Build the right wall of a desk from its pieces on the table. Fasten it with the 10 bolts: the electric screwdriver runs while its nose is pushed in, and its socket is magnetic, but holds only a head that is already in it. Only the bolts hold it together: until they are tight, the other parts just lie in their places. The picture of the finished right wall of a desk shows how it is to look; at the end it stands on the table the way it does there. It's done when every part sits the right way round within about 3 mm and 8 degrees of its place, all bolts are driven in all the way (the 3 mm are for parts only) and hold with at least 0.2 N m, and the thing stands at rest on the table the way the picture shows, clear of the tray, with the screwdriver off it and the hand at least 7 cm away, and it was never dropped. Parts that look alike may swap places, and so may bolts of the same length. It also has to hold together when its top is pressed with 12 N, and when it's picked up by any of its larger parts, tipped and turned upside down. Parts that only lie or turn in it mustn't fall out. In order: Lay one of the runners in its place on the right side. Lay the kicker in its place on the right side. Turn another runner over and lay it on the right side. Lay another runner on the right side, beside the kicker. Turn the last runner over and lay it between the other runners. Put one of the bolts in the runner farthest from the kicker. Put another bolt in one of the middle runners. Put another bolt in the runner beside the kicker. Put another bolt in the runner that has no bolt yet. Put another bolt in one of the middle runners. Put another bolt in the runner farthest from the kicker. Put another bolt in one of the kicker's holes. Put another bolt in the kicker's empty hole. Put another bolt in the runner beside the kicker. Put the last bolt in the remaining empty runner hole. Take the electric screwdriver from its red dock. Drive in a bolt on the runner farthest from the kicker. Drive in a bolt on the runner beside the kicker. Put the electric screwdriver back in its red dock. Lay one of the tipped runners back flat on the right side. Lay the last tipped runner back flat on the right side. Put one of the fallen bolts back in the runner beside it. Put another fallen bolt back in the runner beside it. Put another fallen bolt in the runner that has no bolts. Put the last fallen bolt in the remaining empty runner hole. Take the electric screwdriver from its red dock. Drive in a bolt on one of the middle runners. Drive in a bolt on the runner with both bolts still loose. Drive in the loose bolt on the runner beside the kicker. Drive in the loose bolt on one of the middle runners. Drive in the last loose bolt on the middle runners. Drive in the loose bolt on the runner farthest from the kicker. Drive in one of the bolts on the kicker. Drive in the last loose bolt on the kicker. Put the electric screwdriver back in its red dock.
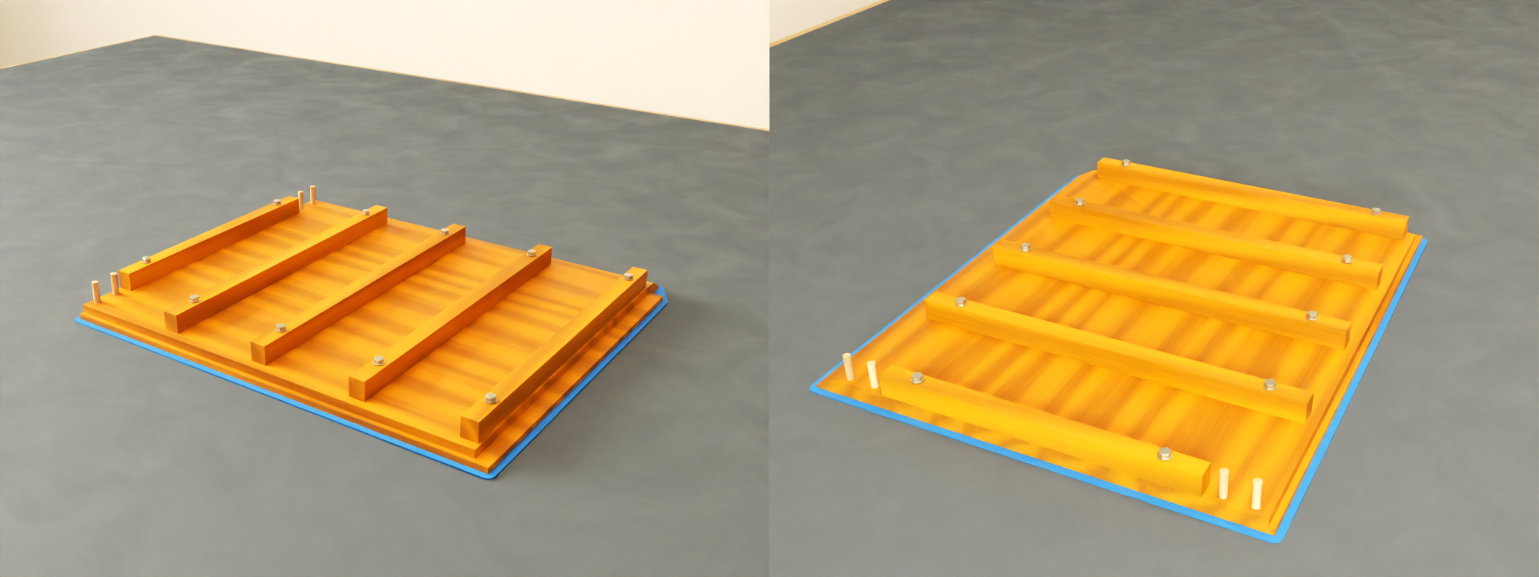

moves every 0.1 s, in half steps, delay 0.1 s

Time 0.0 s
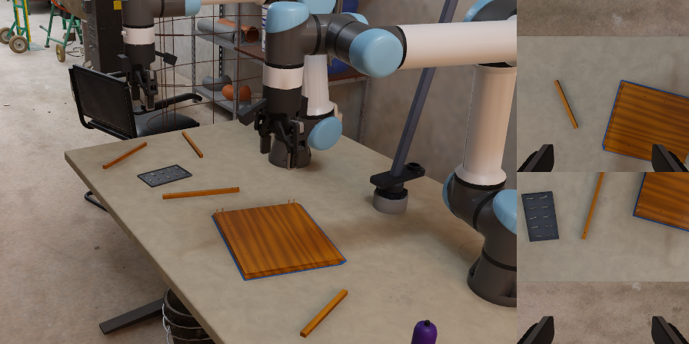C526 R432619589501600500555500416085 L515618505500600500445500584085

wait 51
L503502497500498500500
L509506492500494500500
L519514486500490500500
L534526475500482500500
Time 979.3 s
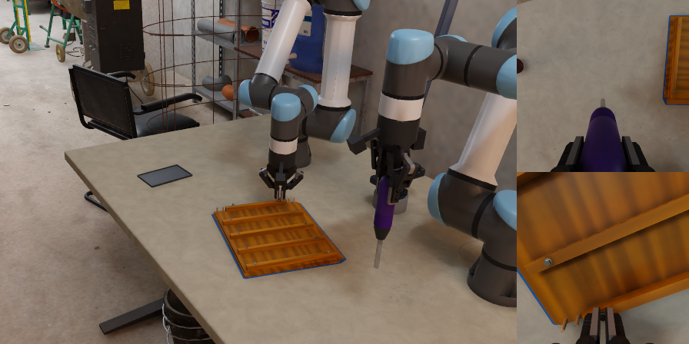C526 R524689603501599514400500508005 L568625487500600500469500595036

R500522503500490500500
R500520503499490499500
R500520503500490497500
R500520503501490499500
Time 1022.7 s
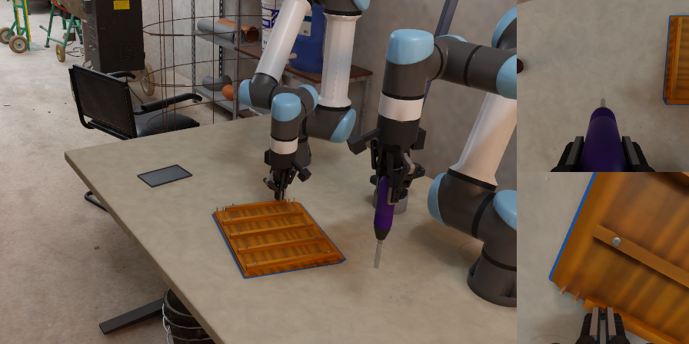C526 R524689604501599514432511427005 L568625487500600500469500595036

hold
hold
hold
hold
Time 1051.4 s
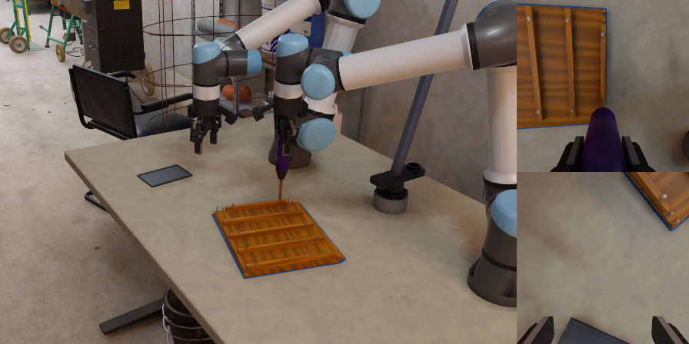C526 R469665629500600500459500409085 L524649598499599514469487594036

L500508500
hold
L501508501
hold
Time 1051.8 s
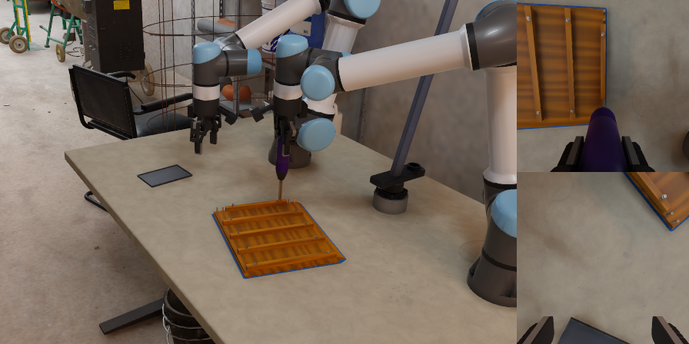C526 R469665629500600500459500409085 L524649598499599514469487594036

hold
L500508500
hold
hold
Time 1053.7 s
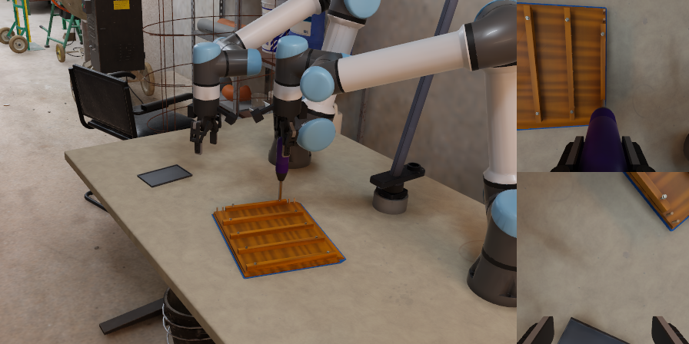C526 R469665629500600500459500409085 L524650598499599513469487594036

hold
hold
hold
hold
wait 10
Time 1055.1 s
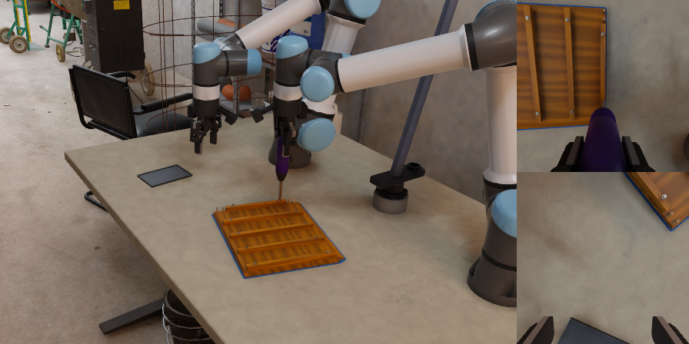C526 R469665629500600500459500409085 L524650598499599513469487594036

hold
hold
hold
hold
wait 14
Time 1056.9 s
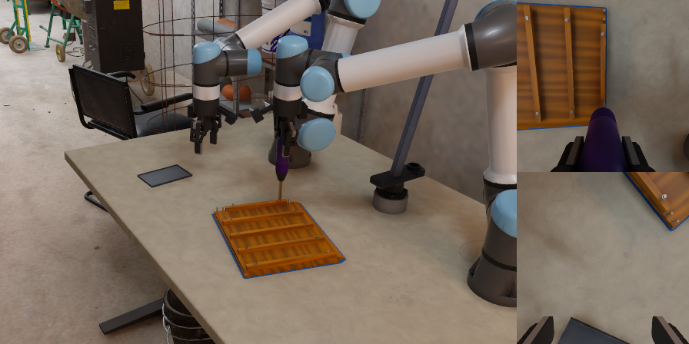C526 R469665629500600500459500409085 L524650598499599513469487594036

hold
hold
hold
hold
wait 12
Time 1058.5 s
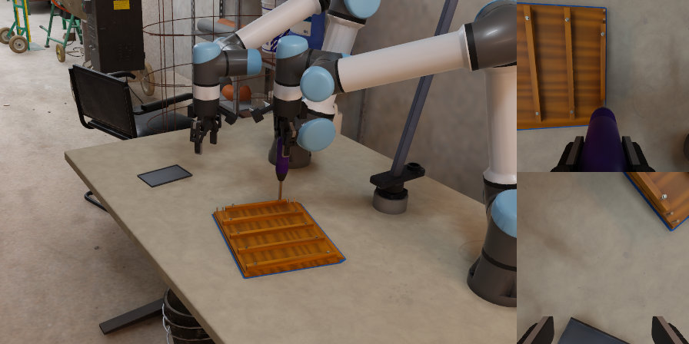C526 R469665629500600500459500409085 L524650598499599513469487594036

hold
L501508499500496500500
L501508499500482497500
L500508500500470494500
L501510501499464496500
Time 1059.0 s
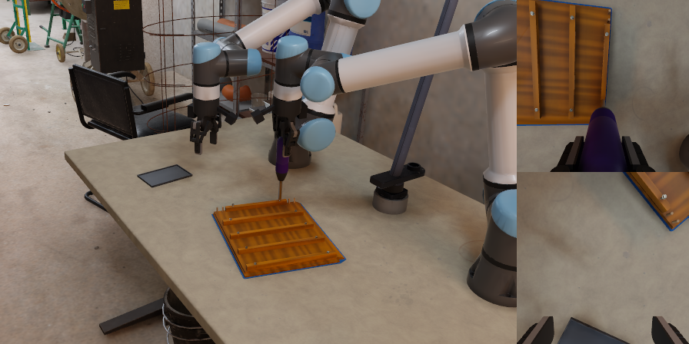C526 R469665629500600500459500409085 L524650598499599514461487591036

L501510501499464496500
L501508501500464494500
L501508501500466494500
L503508500500480497500
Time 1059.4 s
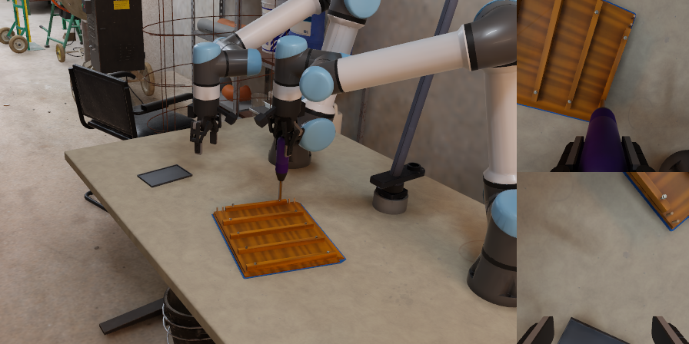C526 R469665629500600500459500409085 L524650598500599513438489578036

hold
L501508501500498500500
hold
hold
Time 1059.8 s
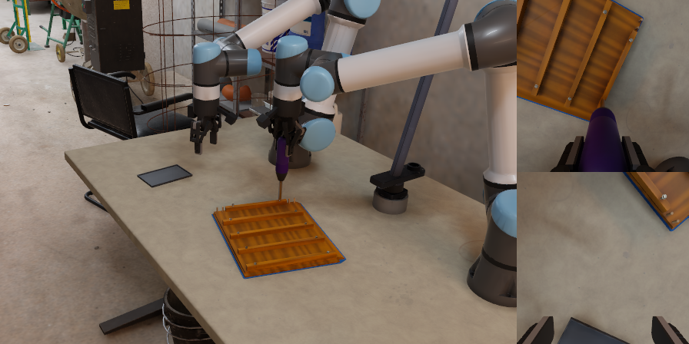C526 R469665629500600500459500409085 L524650598499599513433490574036

hold
hold
hold
hold
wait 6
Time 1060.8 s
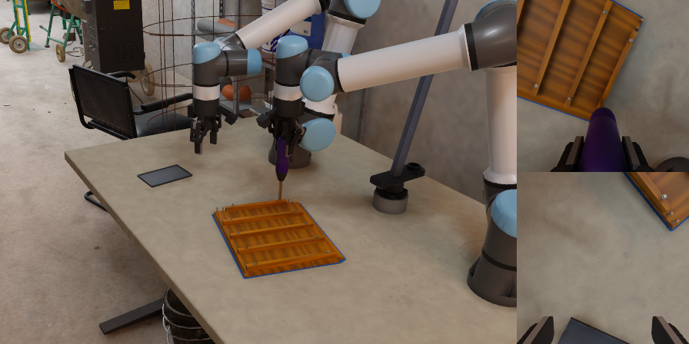C526 R469665629500600500459500409085 L524650598499599513433490574036

hold
hold
hold
hold
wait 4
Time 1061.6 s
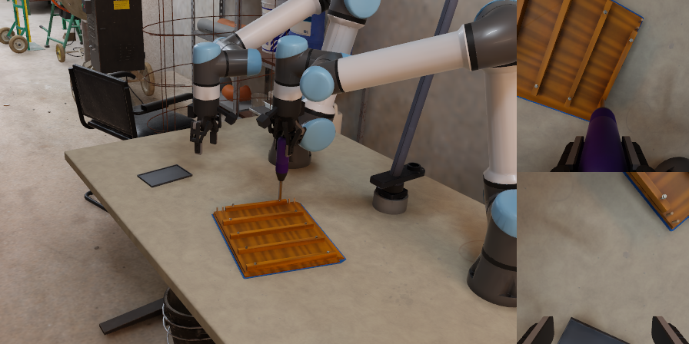C526 R469665629500600500459500409085 L524650598499599513433490574036

hold
hold
hold
hold
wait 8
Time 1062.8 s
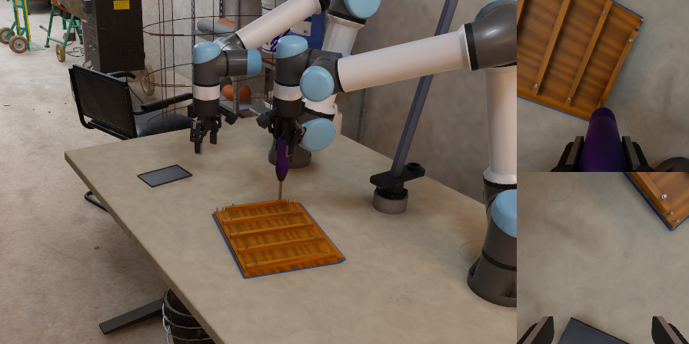C526 R469665629500600500459500409085 L524650598499599513433490574036

hold
hold
hold
hold
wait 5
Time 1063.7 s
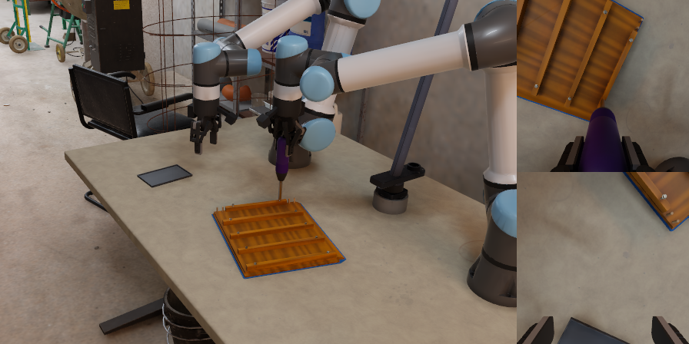C526 R469665629500600500459500409085 L524650598499599513433490574036

L500508500500486497500
L501510501500462494500
L501510501502448493500
L501508501502446493500
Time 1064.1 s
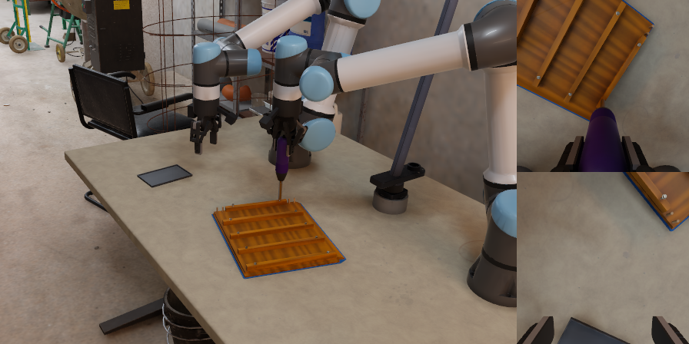C526 R469665629500600500459500409085 L524650598500599513421492560036

L501508501502444493500
L501510501502444493500
L501510501502446493500
L501510501502444493500
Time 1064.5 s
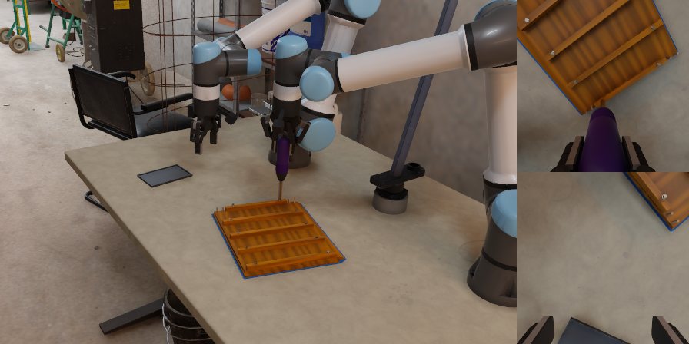C526 R469665629500600500459500409085 L524650598500599513403497523036

L501510501500444494500
L500510503500444494500
L500510503502460496500
L501510501501482499500
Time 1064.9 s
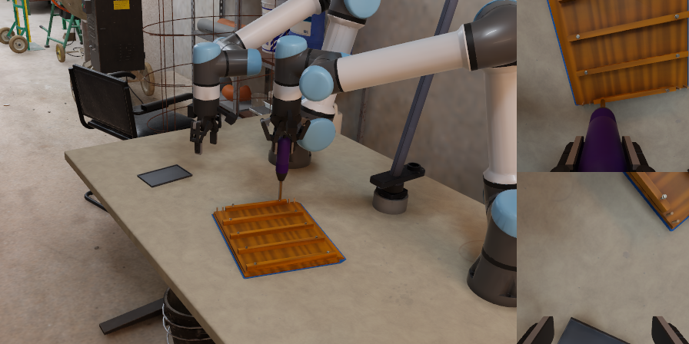C526 R469665629500600500459500409085 L524650598500599513401502484036

L501510501
hold
hold
hold
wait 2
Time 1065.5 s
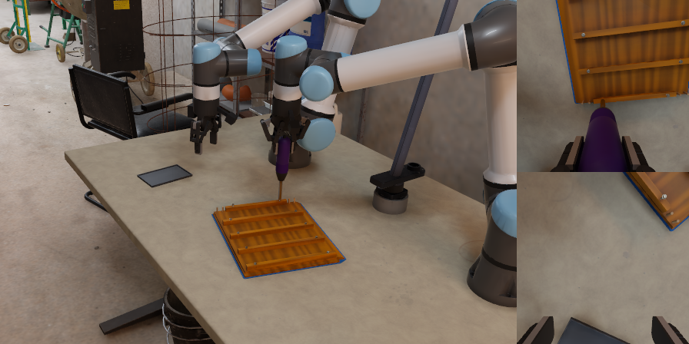C526 R469665629500600500459500409085 L524650598500599513402503480036

L500508503
L499504501
L500502500
hold
L501504501
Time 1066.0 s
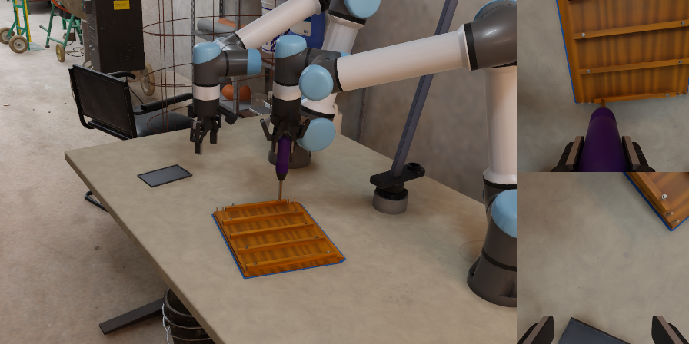C526 R469665629500600500459500409085 L524650598500599513402503480036

hold
hold
hold
hold
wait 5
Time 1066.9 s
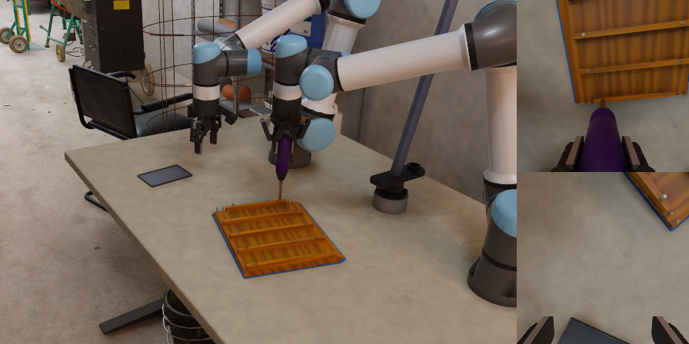C526 R469665629500600500459500409085 L524650598500599513402503480036

hold
hold
hold
hold
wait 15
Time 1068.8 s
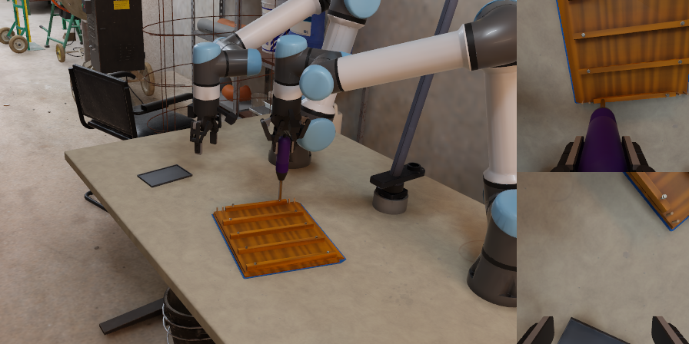C526 R469665629500600500459500409085 L524650598500599513402503480036

hold
hold
hold
hold
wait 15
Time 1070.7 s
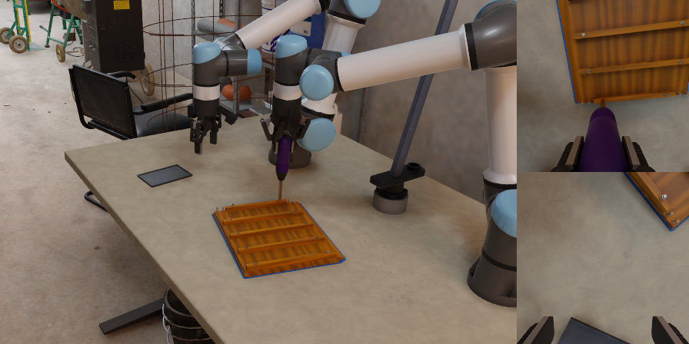C526 R469665629500600500459500409085 L524650598500599513402503480036

hold
hold
hold
hold
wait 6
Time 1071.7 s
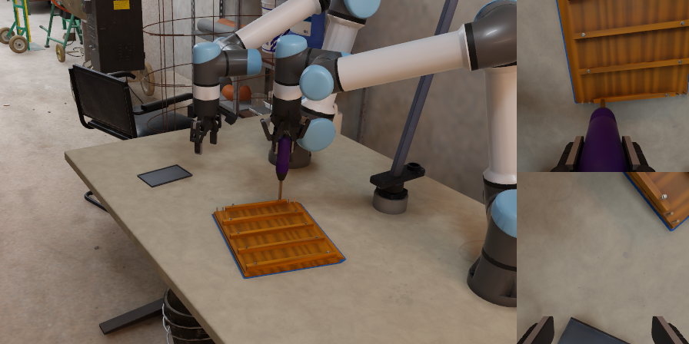C526 R469665629500600500459500409085 L524650598500599513402503480036

hold
hold
hold
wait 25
L499502501
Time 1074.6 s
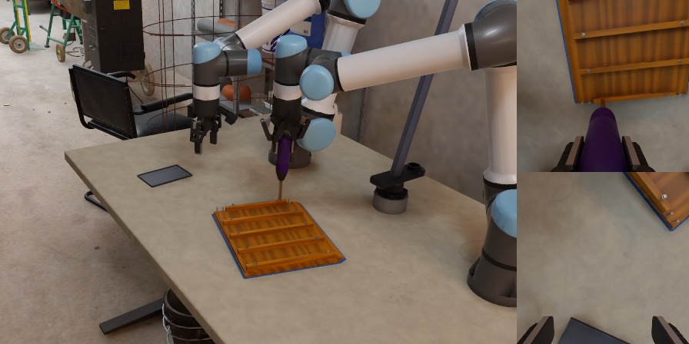C526 R469665629500600500459500409085 L524650598500599513402503480036

L499500501
L500498500
hold
hold
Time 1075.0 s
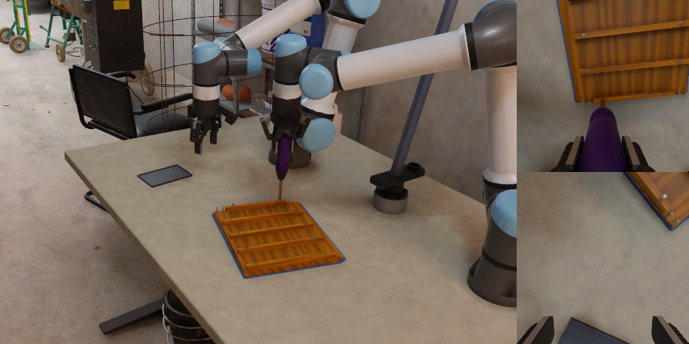C526 R469665629500600500459500409085 L524649598500599513402503480036

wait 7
L500498500
L500496500
L500492500
L500490500
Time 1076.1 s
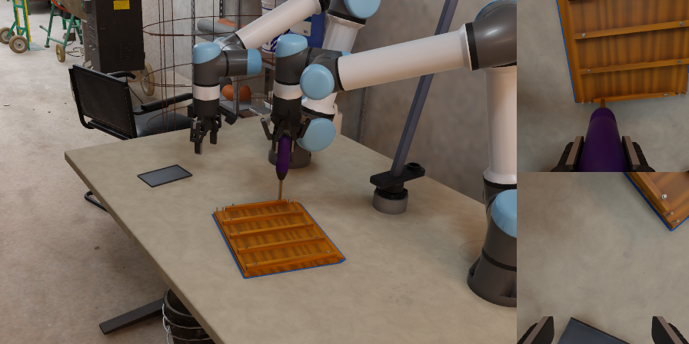C526 R469665629500600500459500409085 L524649598500599513402503480036

hold
hold
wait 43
L499496499
L500492500
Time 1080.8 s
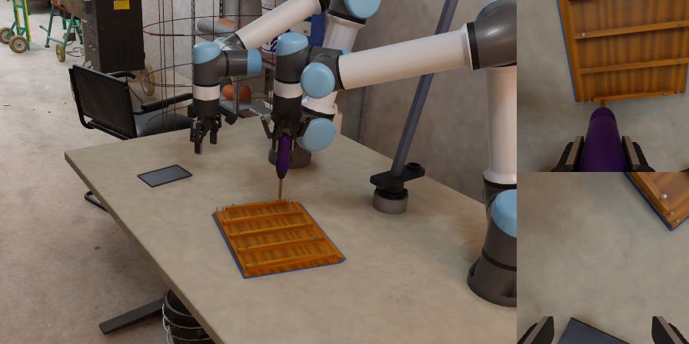C526 R469665629500600500459500409085 L524648598500599513402502480036

L500490500
L500490500
L501492499
hold
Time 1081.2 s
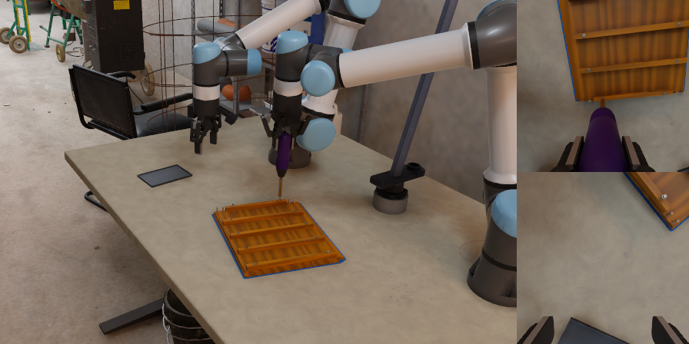C526 R469665629500600500459500409085 L524647598500599513402502480036

L500496500
hold
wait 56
R500500500500500500497
R504500496500498500500 L500494500
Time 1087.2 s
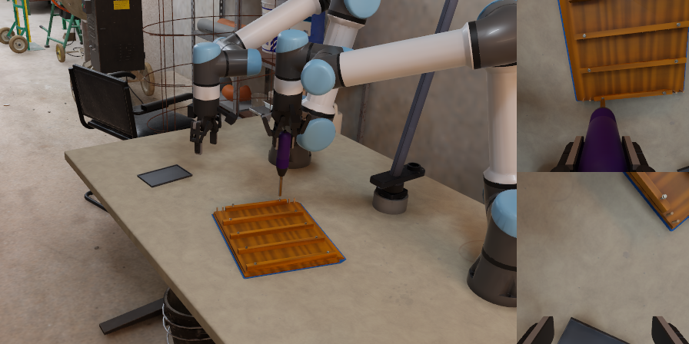C526 R469665629500600500459500409085 L524646598500599513402502480036

R510502491501494499493 L500488500
R520506480501488499500 L500480494
R529512466501480499489 L502474487500504500500
R541516456504472499500 L504472478500510500500
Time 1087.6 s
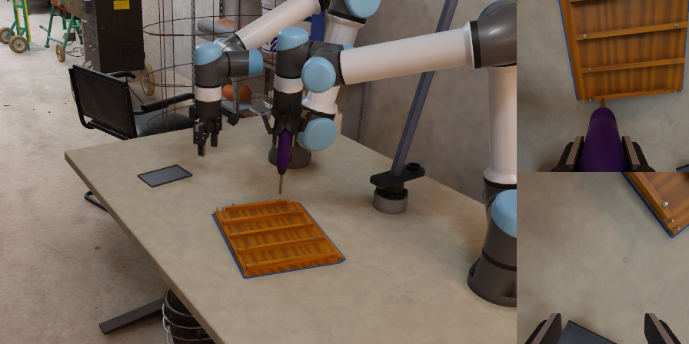C526 R471666627500600501463501407075 L524644597500599513402502480036

R548520449504468499491 L508472466499518501500
R553520445504466499500 L509478452497526500500
R553520445504464499489 L511484443497530500500
R553520442504464499500 L511486437497534500500
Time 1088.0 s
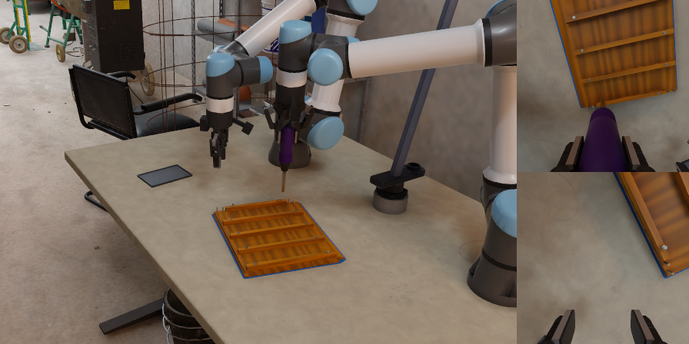C526 R481670616501600504485504401052 L526639590501599512400502493036

R553520442504466499491 L510486435497536500500
R552522444503466500500 L510488435494536500500
R550524445503466500496 L511488437496534501500
R544530453503470500500 L511488437496534501500
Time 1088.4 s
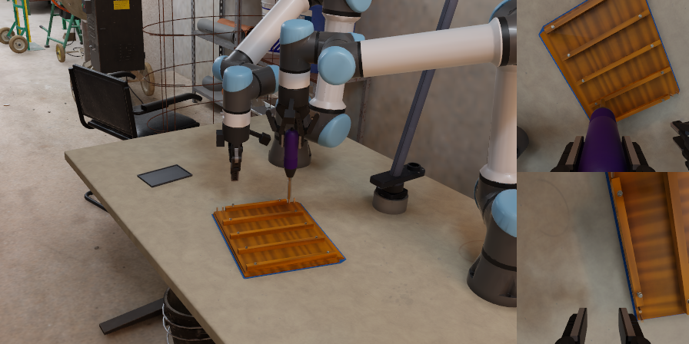C526 R492674604499600508512509401030 L528637576503599510402501519036

R535536464501476499500 L513488433497536500500
R520538480500486500500 L512488436497536500500
R509540492500494500500 L510488435496536501500
R501534499 L511490437496536501500
